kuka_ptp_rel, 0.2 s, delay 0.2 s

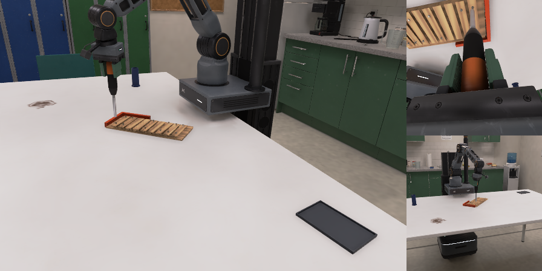R joints -14 29 91 -6 67 -31, 521 94 215, -10 -11 -99, 73 -68 1, 33. Torso joints 480. Base. Camera 726 1208 469, -42 -81 -41, -89 45 3

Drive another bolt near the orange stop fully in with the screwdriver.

PTP_REL {A1 1.66, A2 -3.34, A3 5.04, A4 -0.31, A5 -1.82, A6 -1.35}
GRIP(0.1)
